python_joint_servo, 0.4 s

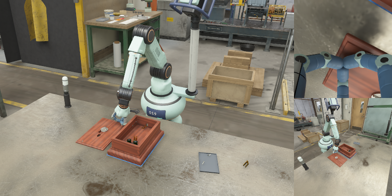R joints 9 23 123 -27 36 22, 319 -129 18, -21 -27 -94, 97 -14 -17, 0, tips 0 -8 132, 7 4 133, -7 4 132. Torso joints 180. Base. Camera 1561 565 907, -82 -34 -45, -39 92 2
arm.servo_j([0.150, 0.399, 2.147, -0.478, 0.628, 0.387])
arm.gripper.move(0.000)
arm.move_thumb(0.000, -0.008, 0.132)
arm.move_index(0.007, 0.004, 0.133)
arm.move_middle(-0.007, 0.004, 0.132)
torso.move(0.180)
base.move(0.000, 0.000, 0.000)

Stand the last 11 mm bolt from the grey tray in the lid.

arm.servo_j([0.150, 0.399, 2.147, -0.477, 0.628, 0.386])
arm.gripper.move(0.011)
arm.move_thumb(0.000, -0.013, 0.132)
arm.move_index(0.012, 0.007, 0.133)
arm.move_middle(-0.011, 0.007, 0.132)
